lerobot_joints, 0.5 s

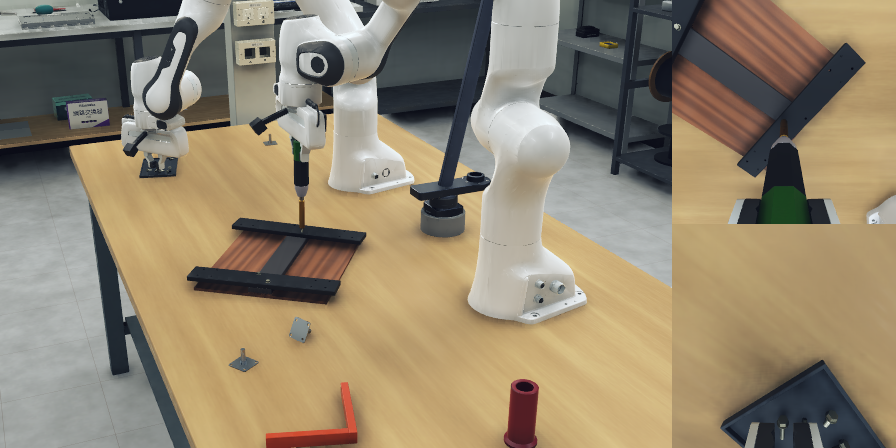R joints -19 31 -10 128 13 22 102, 521 -631 32, 0 0 -100, 63 -78 0, 12. L joints 10 0 49 139 -3 40 61, 317 -56 208, 3 0 -100, 0 -100 0, 30. Camera 909 1616 789, -34 -86 -39, -93 38 -1
{"right_j1.pos": -19.1, "right_j2.pos": 30.6, "right_j3.pos": -9.7, "right_j4.pos": 128.1, "right_j5.pos": 13.2, "right_j6.pos": 22.5, "right_j7.pos": 101.6, "right_grip.pos": 15, "left_j1.pos": 9.6, "left_j2.pos": 0.2, "left_j3.pos": 49.1, "left_j4.pos": 139.0, "left_j5.pos": -3.0, "left_j6.pos": 39.8, "left_j7.pos": 61.1, "left_grip.pos": 37}

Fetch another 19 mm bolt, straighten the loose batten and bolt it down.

{"right_j1.pos": -19.1, "right_j2.pos": 30.6, "right_j3.pos": -9.7, "right_j4.pos": 128.1, "right_j5.pos": 13.1, "right_j6.pos": 22.5, "right_j7.pos": 101.6, "right_grip.pos": 15, "left_j1.pos": 9.6, "left_j2.pos": 0.3, "left_j3.pos": 49.0, "left_j4.pos": 139.1, "left_j5.pos": -3.2, "left_j6.pos": 39.7, "left_j7.pos": 61.2, "left_grip.pos": 1}
